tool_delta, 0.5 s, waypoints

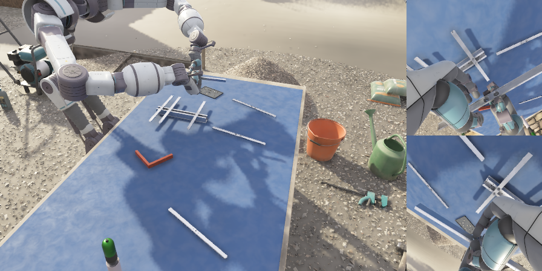R -9 728 1504, 31 0 95, 7 100 -2, 1, tips 24 42 134, 27 70 136, 9 56 79. L -55 727 1525, -29 5 -96, -5 -100 -3, 33, tips 22 -31 153, 34 -84 155, 9 -85 155. Base. Camera 968, 1 59 81, 100 -2 0

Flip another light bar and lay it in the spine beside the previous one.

R500500500500500500499t500505498i501494496m500500500 L500500500500500500485t500493500i500509500m500509500 B500500500
